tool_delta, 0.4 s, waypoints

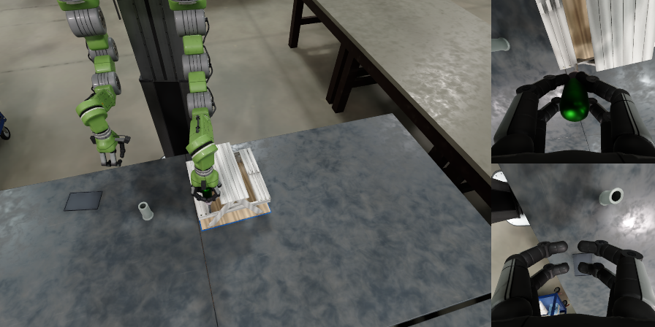R -512 909 739, 0 100 0, 1 0 -100, 13, tips 18 -14 131, 18 14 130, -18 15 131, -18 -14 131. L -140 912 574, -4 100 -3, 100 5 0, 8, tips 23 11 142, 18 -13 143, -18 -5 140, -18 10 142. Base. Camera 1909, 0 78 62, 100 0 0

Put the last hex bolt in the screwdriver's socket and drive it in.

R500500500499499500499t500500500i500500501m500500500r500501500 L502500509501500499492t495485492i500527485m500518487r500476486 B500500500
